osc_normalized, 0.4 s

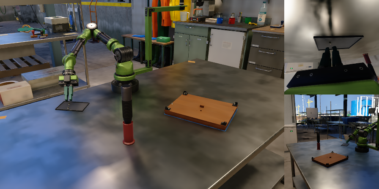R -11 -356 39, 56 -36 -75, 54 84 0, 11. Camera 1079 -730 534, -71 57 -40, 63 78 -2

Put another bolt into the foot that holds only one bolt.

[-0.022, 0.012, -0.078, -0.154, -0.244, 0.006, 0.77]
